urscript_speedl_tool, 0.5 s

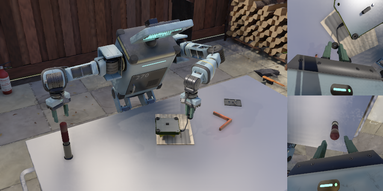R -414 905 1295, 1 100 0, -60 1 -80, 56. L 254 1019 1477, 0 100 0, -66 0 75, 22. Base. Camera 1170, 0 52 86, 100 0 0

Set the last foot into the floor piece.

speedl(in_tool([0.000, 0.000, 0.000, 0.00, 0.00, 0.00]), a=5) # right
rq_move(125) # right
speedl(in_tool([0.175, -0.028, 0.024, 0.01, 0.01, 0.40]), a=5) # left
rq_move(254) # left
set_base([0.000, 0.000, 0.000])
